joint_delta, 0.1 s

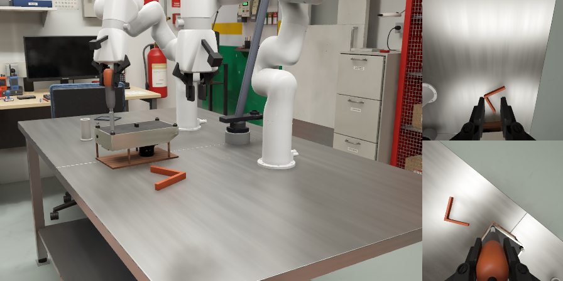R joints -5 36 65 84 -37 64 22, 546 99 292, 21 21 -95, 64 -77 -3, 34. L joints 5 -15 -23 121 -6 73 -106, 441 481 291, 0 0 -100, 100 0 0, 25. Camera 983 1499 439, -48 -84 -23, -87 50 0

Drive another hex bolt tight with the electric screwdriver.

R511497495495494507505466 L500501500499500501501500
